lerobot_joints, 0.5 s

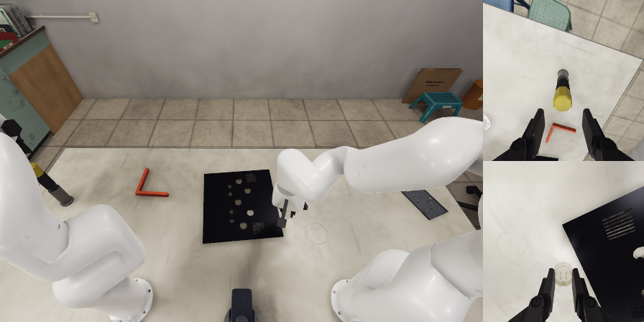R joints 42 -12 -7 156 -11 40 -116, 327 -161 82, 1 -12 -99, 34 93 -11, 24. L joints -39 6 -8 103 1 71 -120, 409 698 271, 0 0 -100, 95 30 0, 54. Camera -82 0 806, 66 0 -75, 0 -100 0
{"right_j1.pos": 41.9, "right_j2.pos": -11.6, "right_j3.pos": -7.0, "right_j4.pos": 155.8, "right_j5.pos": -11.4, "right_j6.pos": 39.6, "right_j7.pos": -115.7, "right_grip.pos": 27, "left_j1.pos": -39.2, "left_j2.pos": 5.8, "left_j3.pos": -7.6, "left_j4.pos": 103.1, "left_j5.pos": 0.7, "left_j6.pos": 71.1, "left_j7.pos": -119.7, "left_grip.pos": 60}

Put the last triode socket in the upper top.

{"right_j1.pos": 47.9, "right_j2.pos": 6.7, "right_j3.pos": -1.3, "right_j4.pos": 135.6, "right_j5.pos": -8.5, "right_j6.pos": 42.9, "right_j7.pos": -127.7, "right_grip.pos": 15, "left_j1.pos": -39.2, "left_j2.pos": 5.8, "left_j3.pos": -7.6, "left_j4.pos": 103.1, "left_j5.pos": 0.8, "left_j6.pos": 71.1, "left_j7.pos": -119.7, "left_grip.pos": 60}
